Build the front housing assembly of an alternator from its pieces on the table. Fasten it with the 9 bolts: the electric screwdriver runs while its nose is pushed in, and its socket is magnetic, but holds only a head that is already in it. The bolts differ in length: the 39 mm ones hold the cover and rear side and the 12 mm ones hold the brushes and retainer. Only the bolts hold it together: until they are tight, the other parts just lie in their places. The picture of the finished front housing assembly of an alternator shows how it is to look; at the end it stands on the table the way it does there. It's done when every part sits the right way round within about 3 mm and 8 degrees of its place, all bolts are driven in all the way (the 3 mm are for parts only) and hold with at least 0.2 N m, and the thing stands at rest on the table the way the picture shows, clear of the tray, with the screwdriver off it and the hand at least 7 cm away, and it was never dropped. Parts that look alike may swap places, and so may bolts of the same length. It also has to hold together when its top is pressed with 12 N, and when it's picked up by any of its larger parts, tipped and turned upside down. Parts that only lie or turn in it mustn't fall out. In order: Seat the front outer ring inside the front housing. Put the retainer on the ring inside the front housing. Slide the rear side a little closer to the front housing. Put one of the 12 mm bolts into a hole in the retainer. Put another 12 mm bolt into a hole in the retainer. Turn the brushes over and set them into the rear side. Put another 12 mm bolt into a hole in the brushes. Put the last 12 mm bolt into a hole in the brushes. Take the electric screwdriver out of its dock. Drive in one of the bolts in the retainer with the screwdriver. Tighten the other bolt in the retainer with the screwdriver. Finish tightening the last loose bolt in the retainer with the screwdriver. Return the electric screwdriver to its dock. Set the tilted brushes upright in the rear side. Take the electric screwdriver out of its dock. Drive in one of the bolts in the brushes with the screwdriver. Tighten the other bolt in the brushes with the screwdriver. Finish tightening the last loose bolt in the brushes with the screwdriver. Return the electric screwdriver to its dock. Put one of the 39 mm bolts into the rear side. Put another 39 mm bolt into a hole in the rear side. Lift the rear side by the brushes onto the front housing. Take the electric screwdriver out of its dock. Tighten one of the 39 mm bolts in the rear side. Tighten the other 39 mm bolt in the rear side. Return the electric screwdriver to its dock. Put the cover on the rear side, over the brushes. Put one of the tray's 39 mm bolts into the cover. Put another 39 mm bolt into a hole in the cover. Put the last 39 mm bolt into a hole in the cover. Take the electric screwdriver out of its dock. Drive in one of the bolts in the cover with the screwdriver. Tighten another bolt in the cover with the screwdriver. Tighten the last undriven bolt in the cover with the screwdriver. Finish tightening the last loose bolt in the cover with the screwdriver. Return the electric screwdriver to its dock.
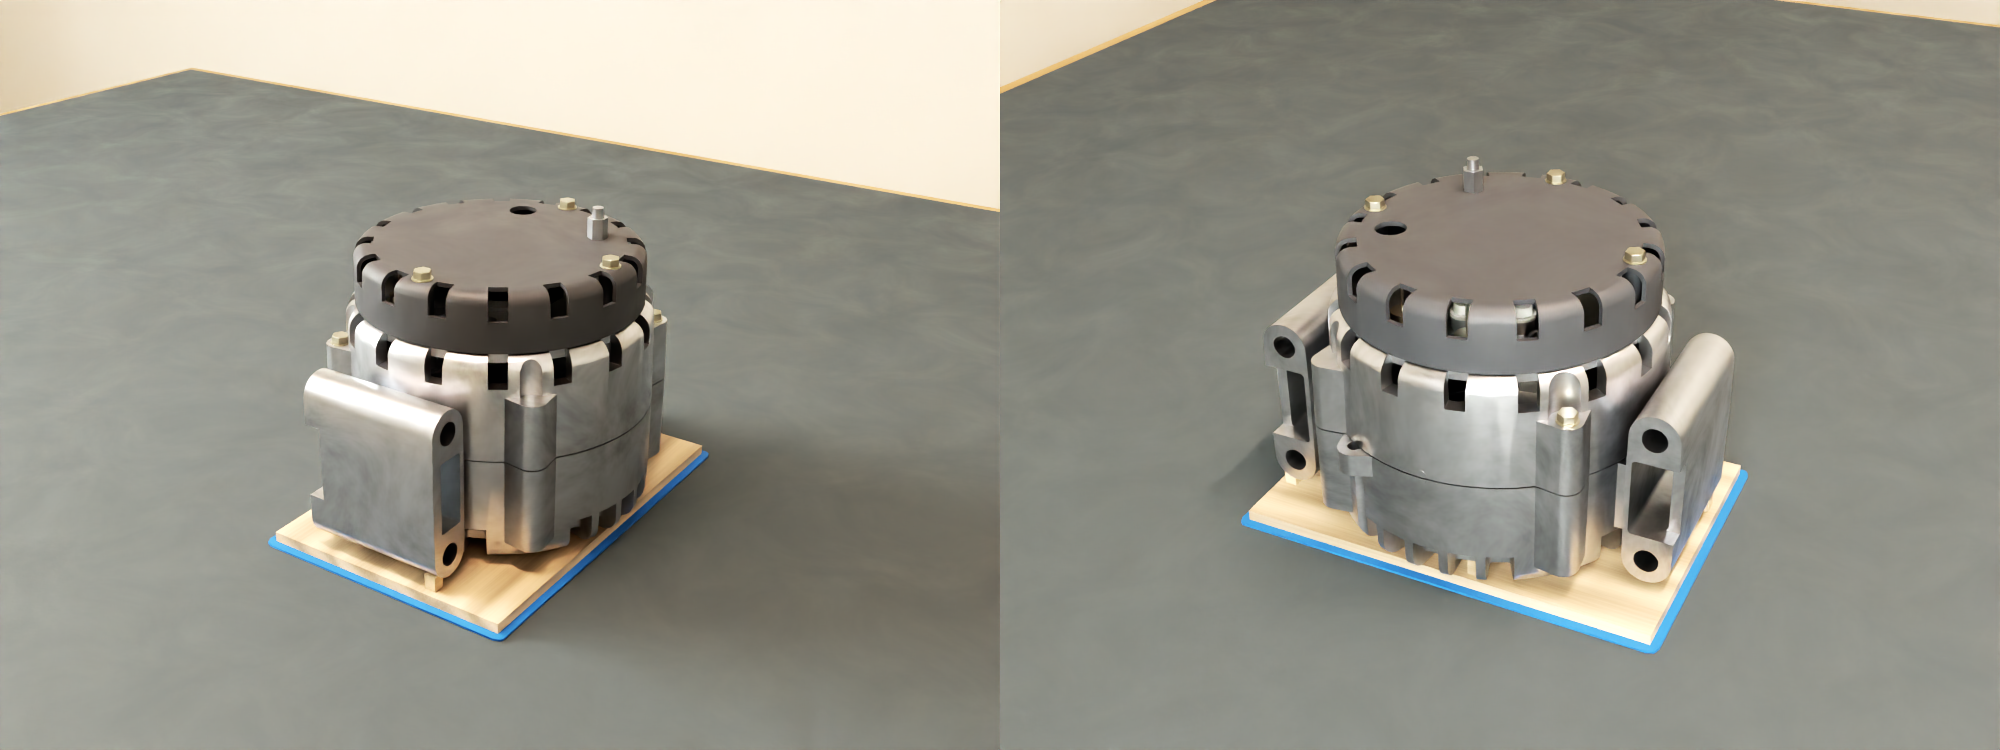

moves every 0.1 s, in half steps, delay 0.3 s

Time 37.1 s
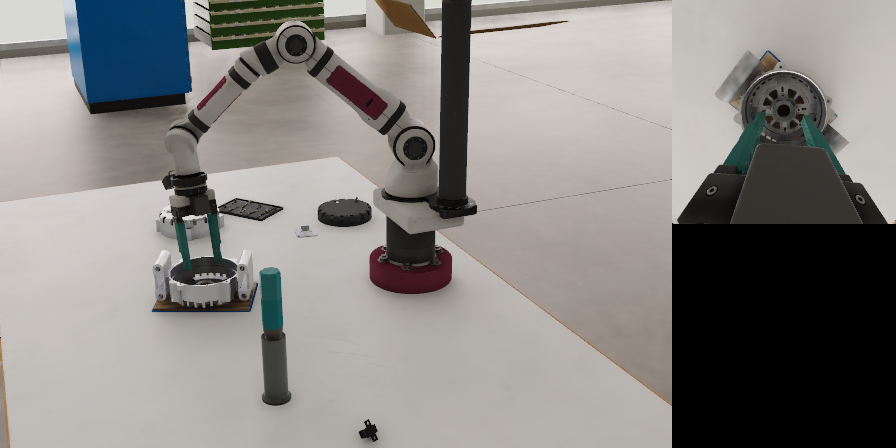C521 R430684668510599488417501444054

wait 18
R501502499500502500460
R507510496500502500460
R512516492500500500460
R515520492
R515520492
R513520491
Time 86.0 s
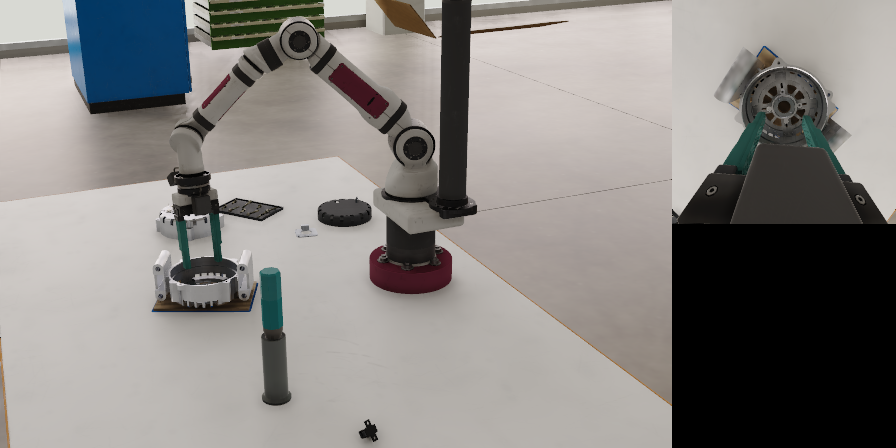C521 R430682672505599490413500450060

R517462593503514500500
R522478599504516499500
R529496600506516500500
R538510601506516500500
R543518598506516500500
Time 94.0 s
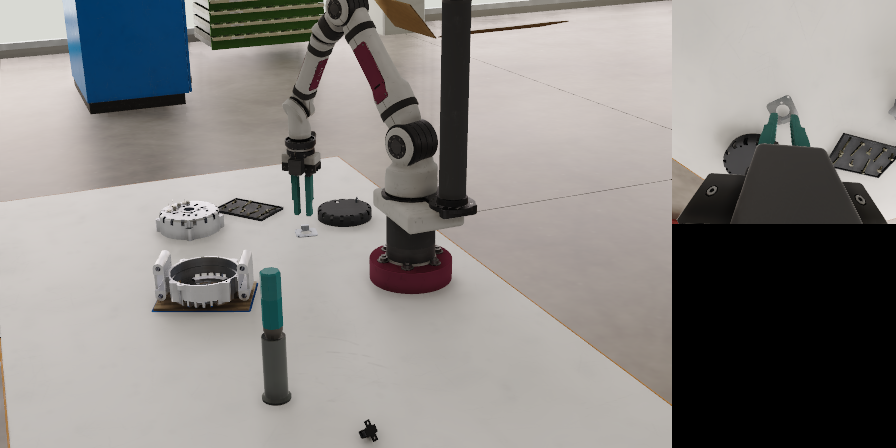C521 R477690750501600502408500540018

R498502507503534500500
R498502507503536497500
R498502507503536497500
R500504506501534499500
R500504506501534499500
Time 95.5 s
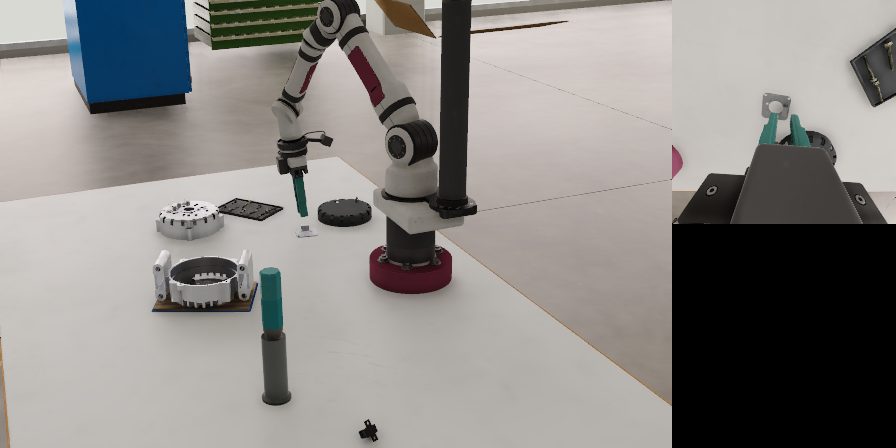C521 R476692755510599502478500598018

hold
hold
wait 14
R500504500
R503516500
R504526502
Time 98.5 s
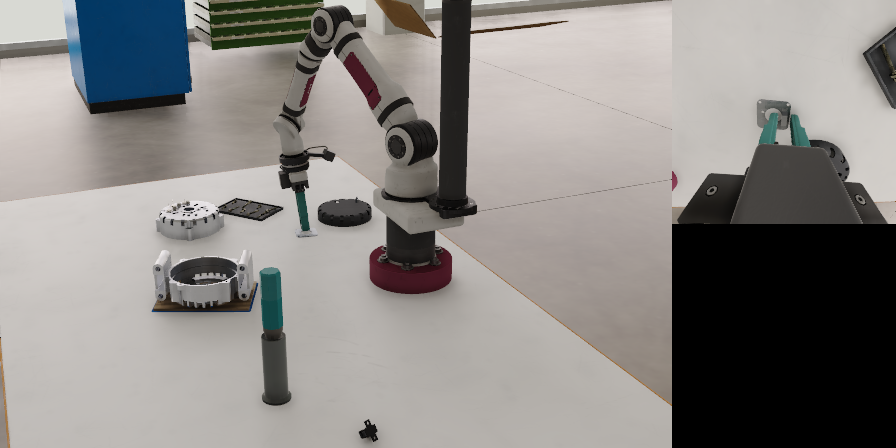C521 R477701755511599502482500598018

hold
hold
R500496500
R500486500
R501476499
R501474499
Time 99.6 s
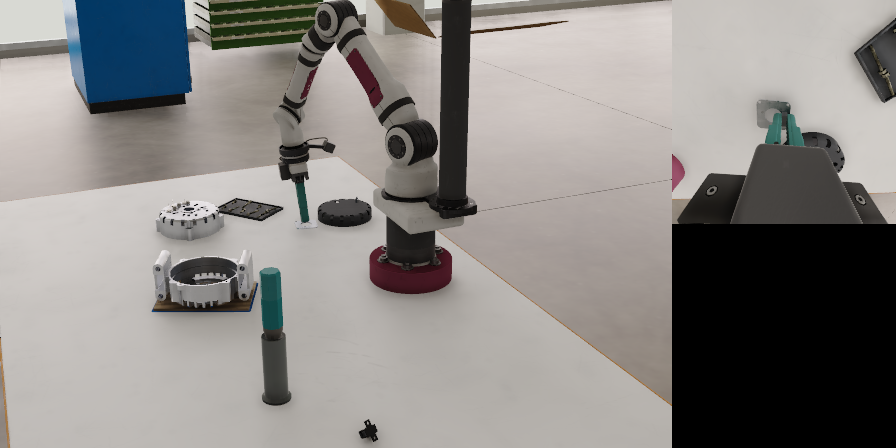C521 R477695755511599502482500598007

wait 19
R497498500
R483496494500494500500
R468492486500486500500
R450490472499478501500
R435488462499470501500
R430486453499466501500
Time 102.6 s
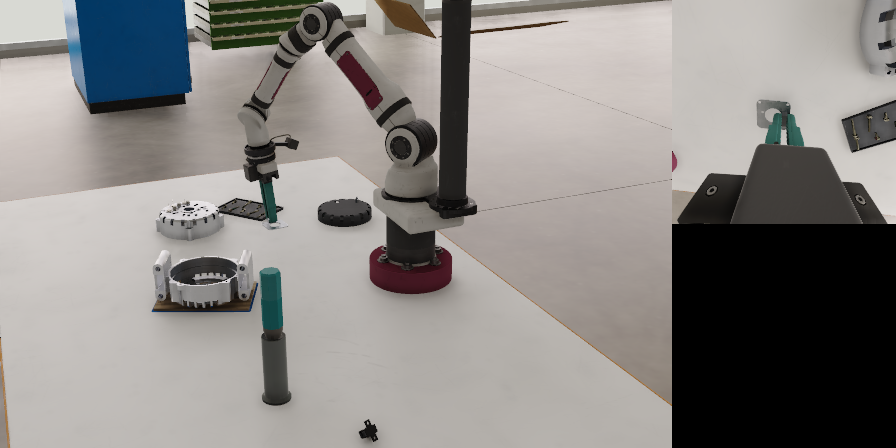C521 R455689741510599506449500586007

R446474422499464501500
R450474418497466500500
R457474414497466500500
R463474412499466501500
R469474409499466501500
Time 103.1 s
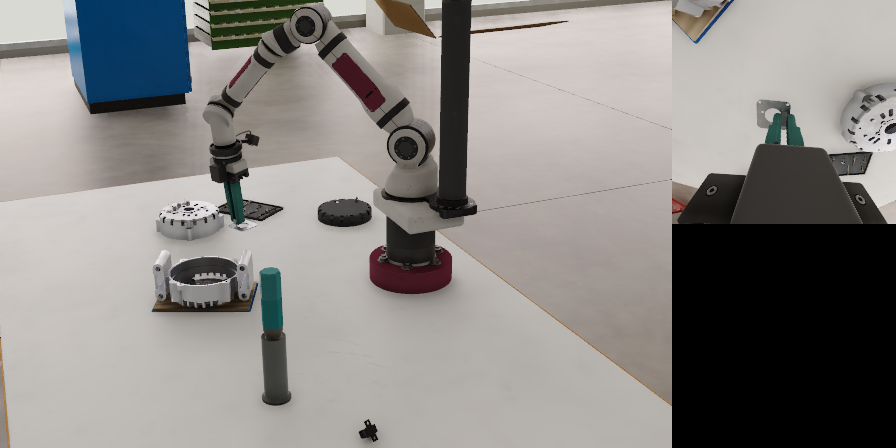C521 R439682721508599509423500564007

R475478407497464500500
R480486404497464500500
R481494401497466500500
R481506401497466500500
R482520403497466500500
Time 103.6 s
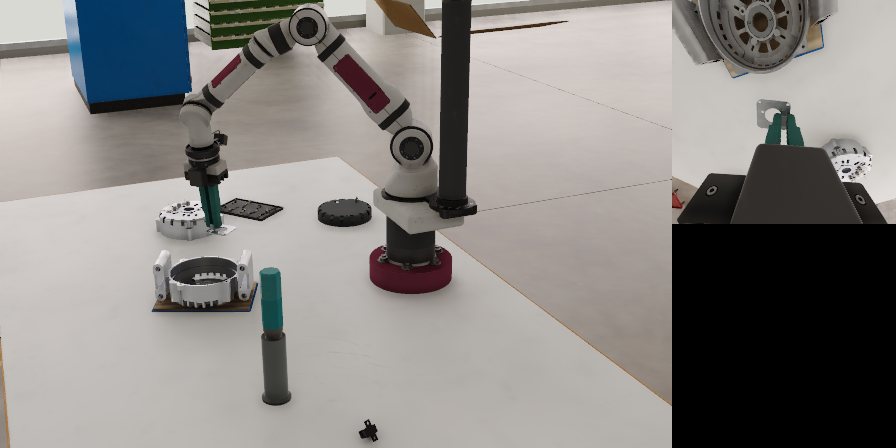C521 R431676696504599511407500536007

R487532412499470501500
R489538426499476501500
R492542450497484500500
R497546476497492500500
R502544493499496501500
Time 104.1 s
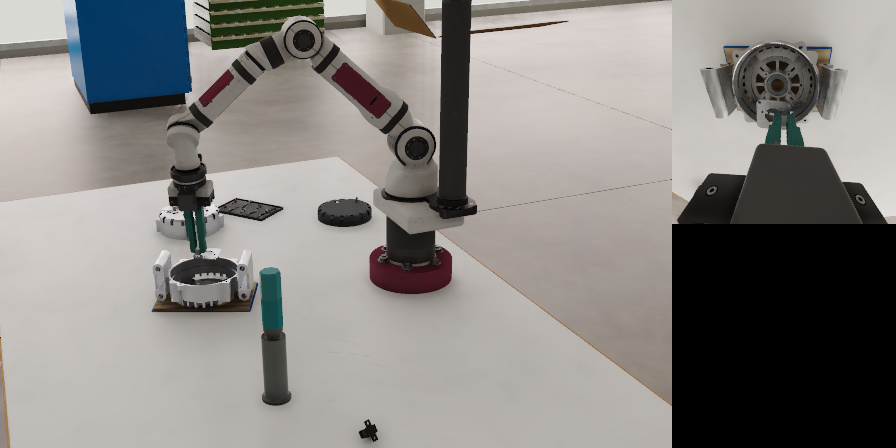C521 R426682672502599512400501508007

R501536499
R500522500
hold
hold
hold
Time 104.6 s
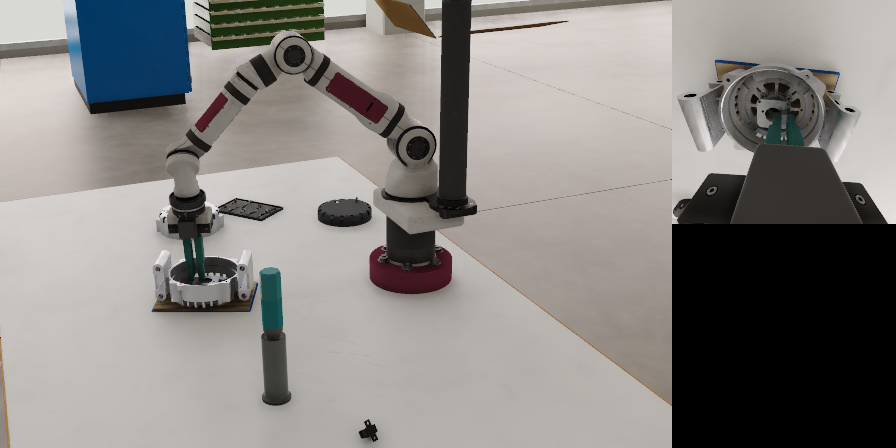C521 R426692669501599511400500504007

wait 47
R500502500
R500506500501500501500
R500510497
R500510497501502501500
R499510499
R500510500
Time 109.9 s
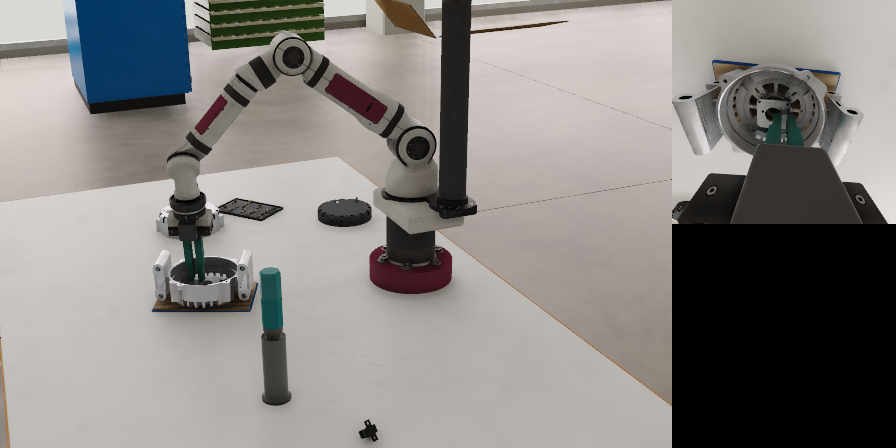C521 R426693669500599512400500504007

R500508500
R500508500
R500500500
hold
hold
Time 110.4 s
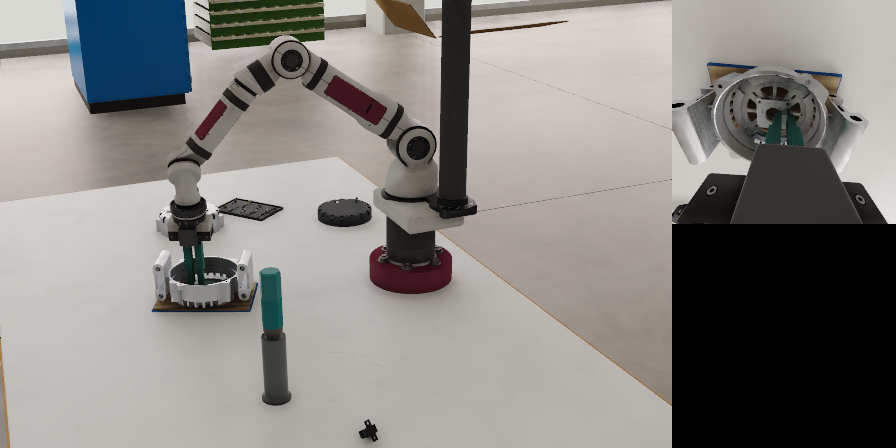C521 R426695668500599512400499505007

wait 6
R501500501500500500514
R501500501500500500511
hold
hold
R500498500
R500488497
R500476494
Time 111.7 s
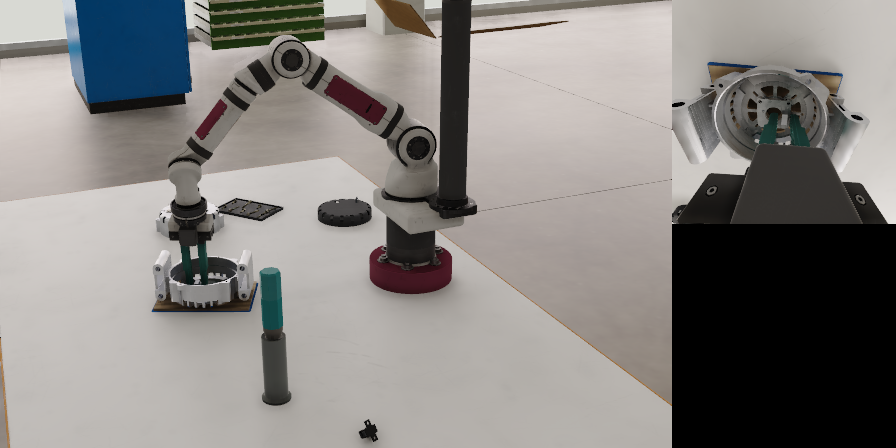C521 R426695669500599512400499505018

R500468494
R499462496
R499466496
R500476497
R500488500
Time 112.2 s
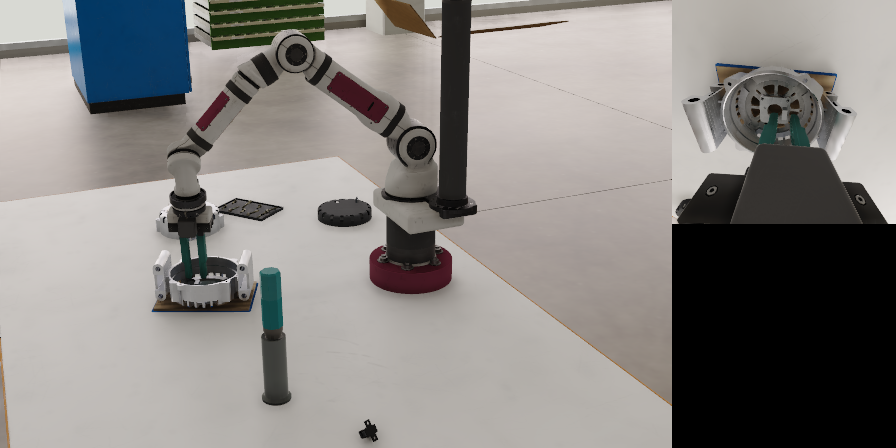C521 R426687667500599512400499505018

hold
hold
hold
hold
hold
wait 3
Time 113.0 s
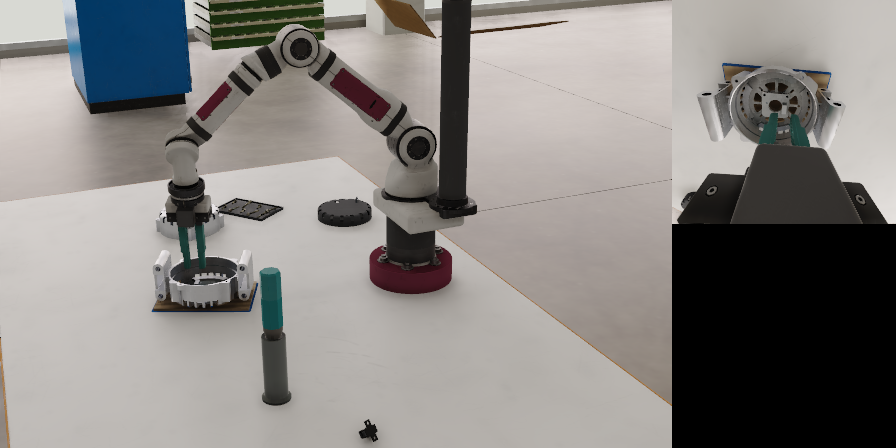C521 R426685667500599512400499505018

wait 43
R500498503500500500504
R497492511500506500500
R492484524497516500500
R490478539494524500497
R486474550493528501500
R485476554493532501500
R485482557493534501500
R483488559494536503500
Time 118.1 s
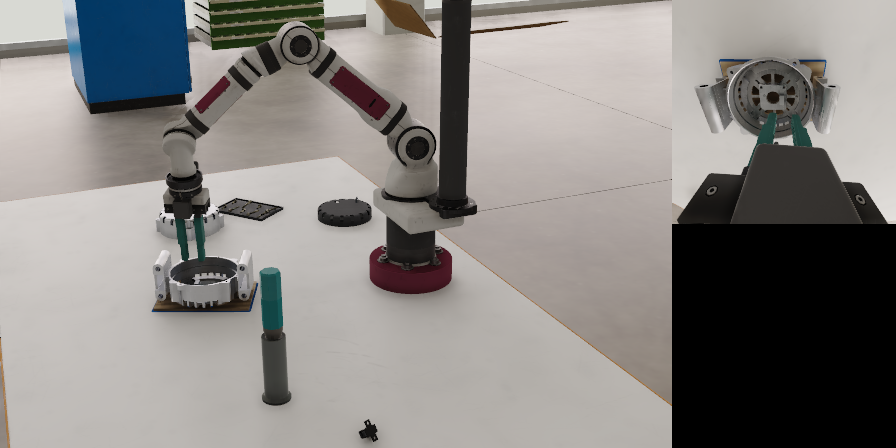C521 R424681674501600509402500518021

R480492561494536505500
R481496563493534504500
R484498563493534504500
R486502564496534504500
R485502567497536506500
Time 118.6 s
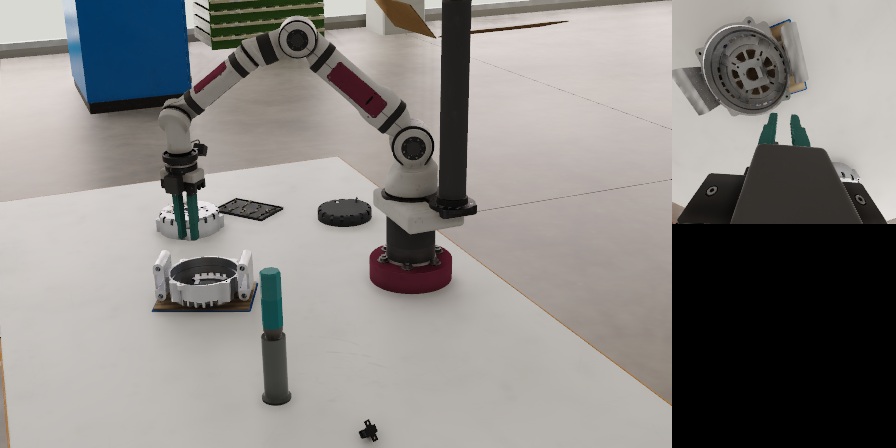C521 R420677690500600501413500549019

R484502569495536507500
R483502570495534507500
R483504570497534506500
R485504570497534506500
R488504576497534508500
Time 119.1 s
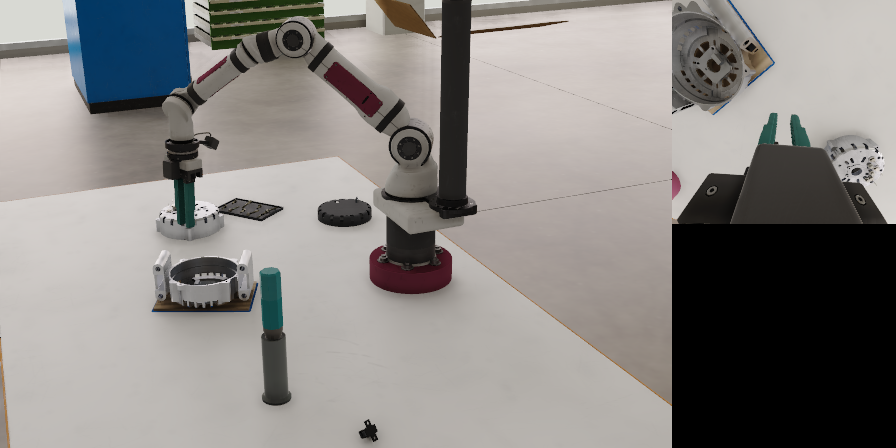C521 R415677710494600495436500577019

R489506577497534508500
R489508577498536507500
R491510579500536508500
R492506583500534508500
R492502586500534508500
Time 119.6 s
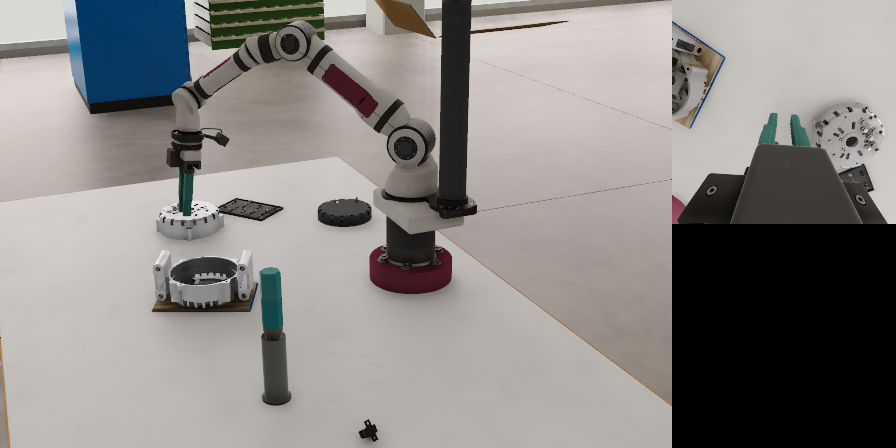C521 R412679728487599494462501592019

R490500587500534508500
R490500590501534510500
R492500586502532509500
R491500579503528506500
R491500565503522506500
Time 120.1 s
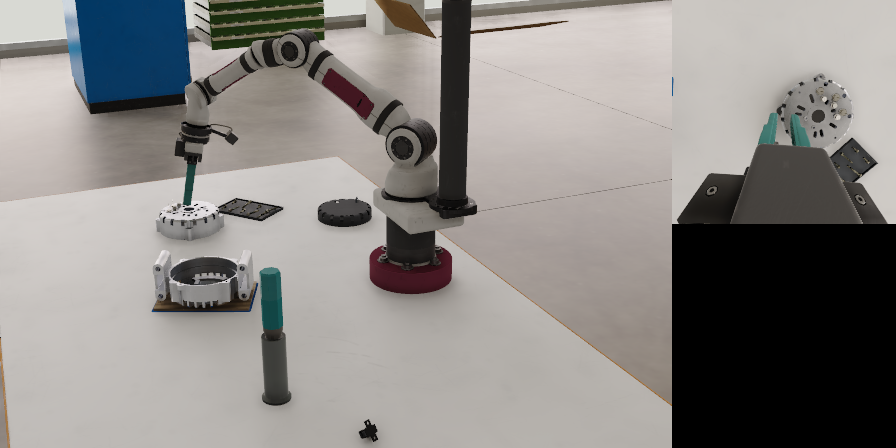C521 R410680752479598498494501600019

R495500545501514504500
R496500522501508501500
hold
R499500501501500501500
hold
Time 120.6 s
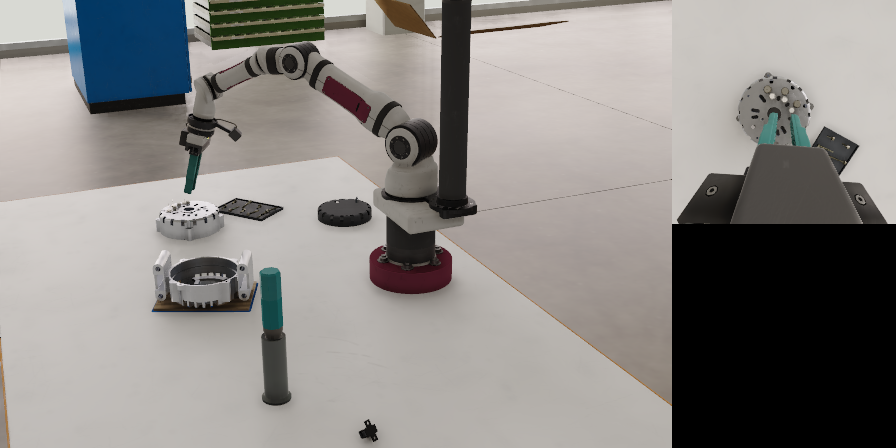C521 R408680769474597503514501599019

hold
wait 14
R500502500
R497516503501498499500
R494530508
R494532508500498500500
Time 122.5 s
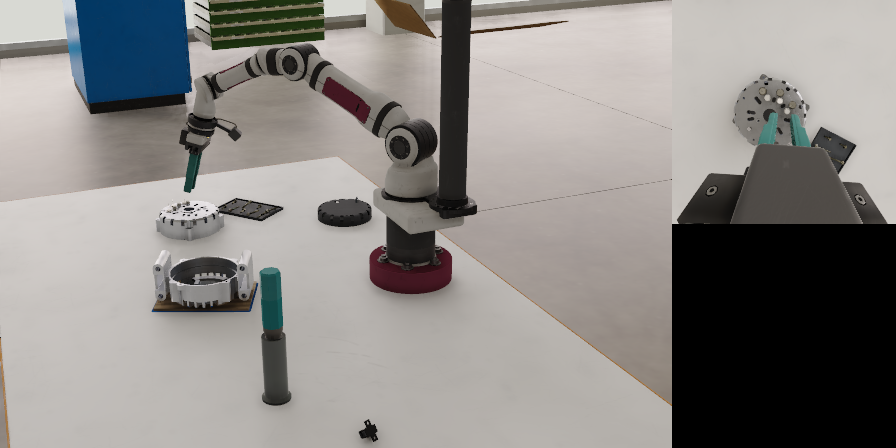C521 R408680769474596503515500599019

R494528505500498500500
R494522503
R494518503
R497512500
hold
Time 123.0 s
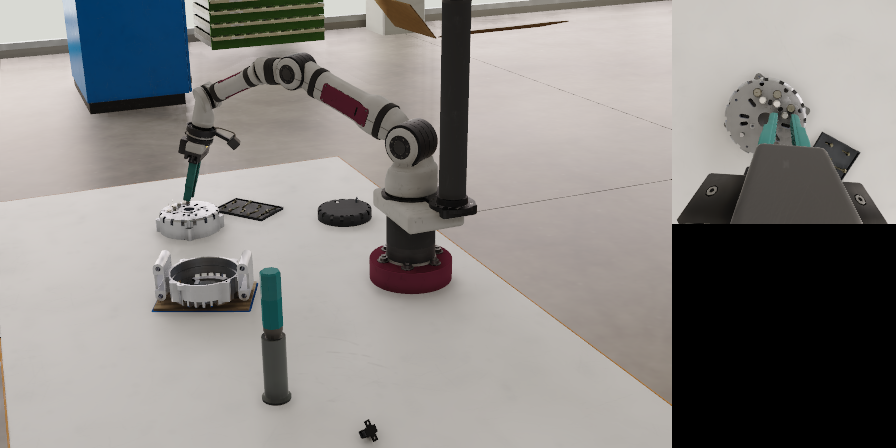C521 R407687771475597503513500599019

R500500500
R500500500500500500481
hold
hold
hold
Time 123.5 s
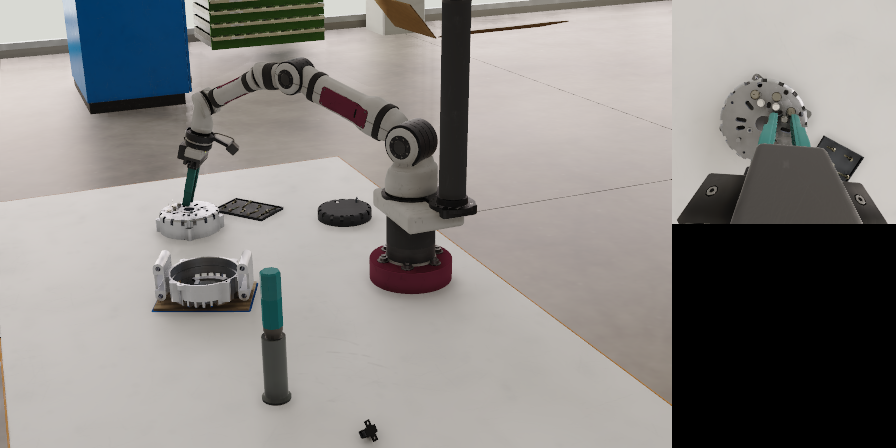C521 R406689771475597503513500599019

hold
R500500500
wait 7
R503500497
R510500493
R516500488
R521502484
R526502481
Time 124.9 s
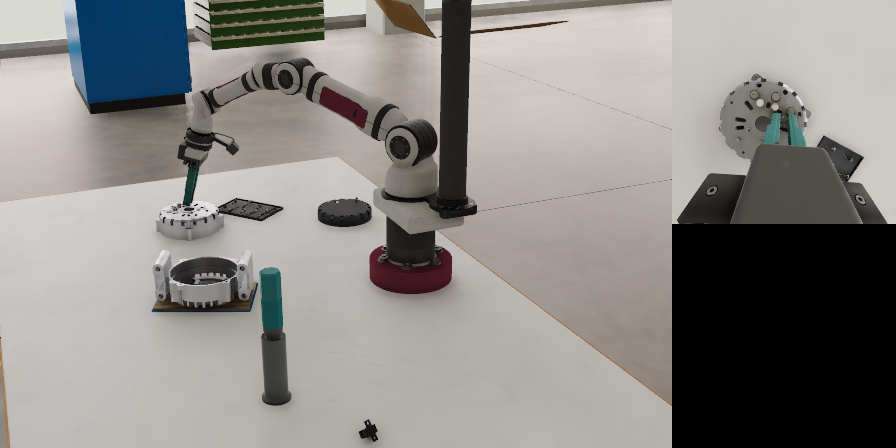C521 R407689770474597504513500599010

R531502477499502499500
R532502476
R531502475
R532500473
R531500475
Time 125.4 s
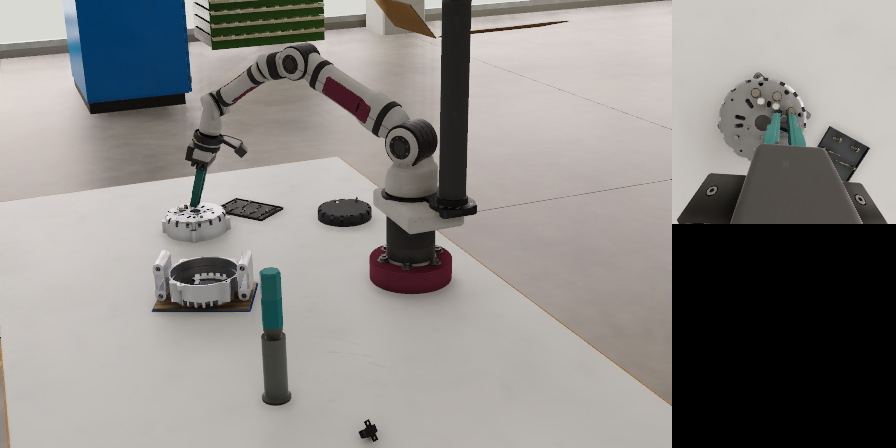C521 R412689766473596505514499599010

R529500476497500500500
R525500480
R521498484
R516498488499500499500
R510498493
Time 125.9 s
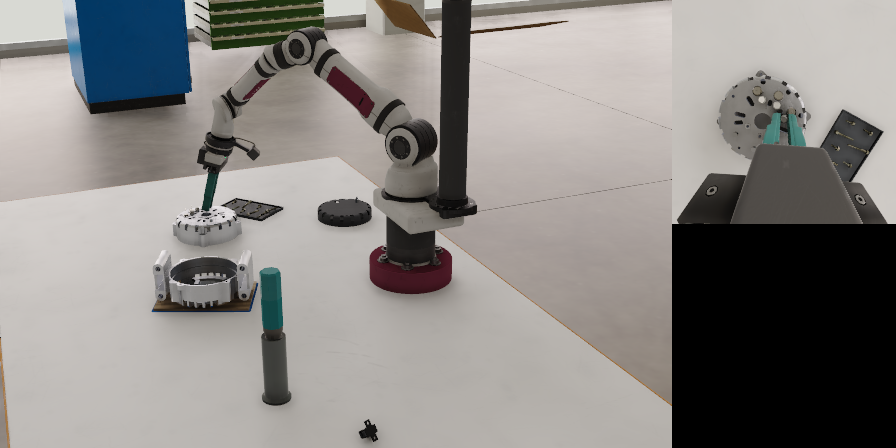C521 R420689760473596504514499599010

hold
hold
hold
hold
hold
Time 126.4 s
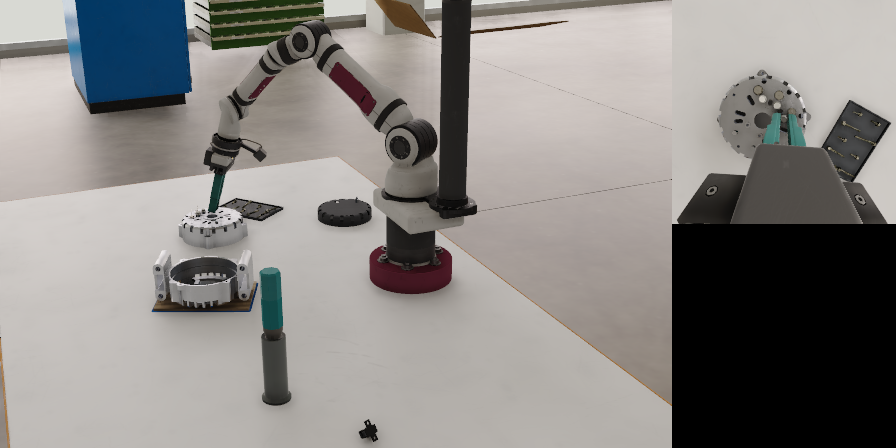C521 R423689758474597504515500599010

R500498500500500500514
R500498500500500500509
hold
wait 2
R503490500
R506480500
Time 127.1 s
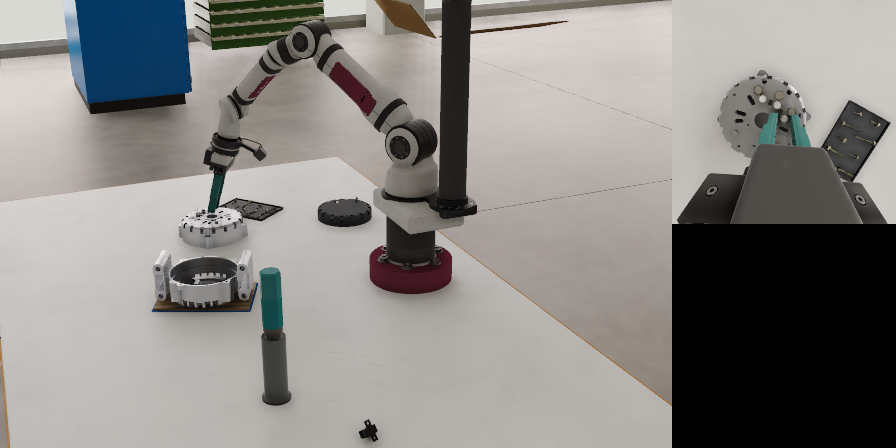C521 R423689758474597504515500599019

R507470499
R510466499
R510470499
R507476499
R504486499
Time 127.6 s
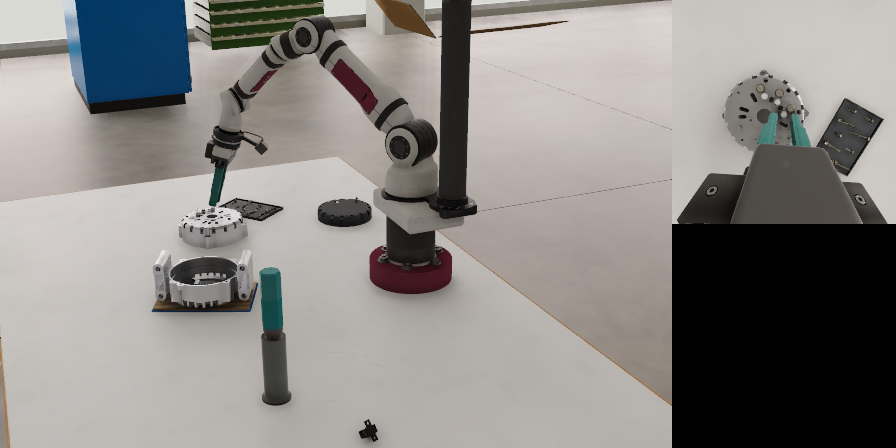C521 R425682758474596504515500599019

hold
R500500500
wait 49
R500500500500498500507
R503498506499492499500
R504496513500486497500
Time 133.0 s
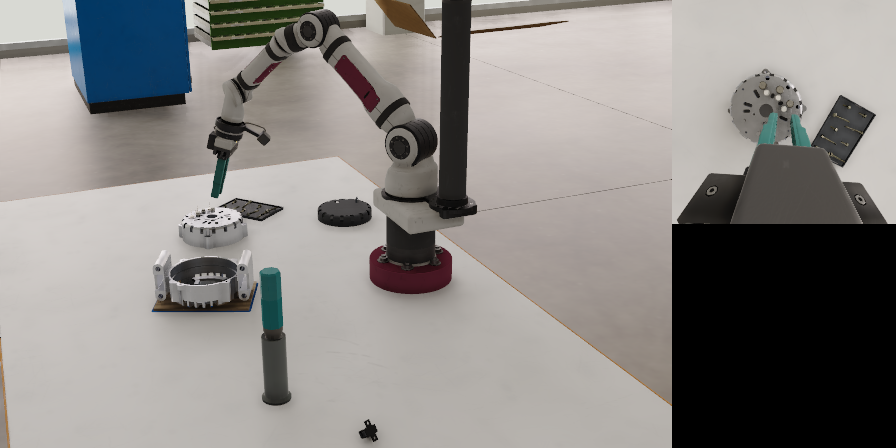C521 R426679758474597504515500599019

R505496520500478494500
R506496524499472493500
R509496527502468493500
R510500529502466493500
R511502530502466493500
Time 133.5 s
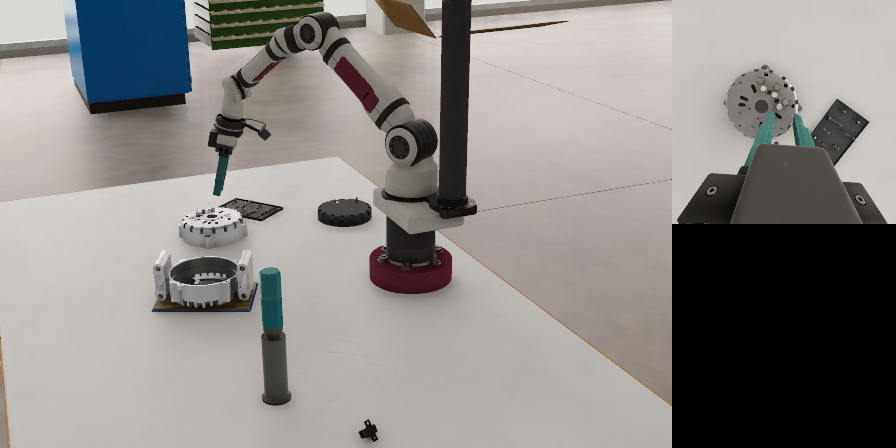C521 R427679762478597499498500600026

R511504530503466492500
R511508530503466492500
R510512532503466492500
R513516532505466493500
R513518532505466493500
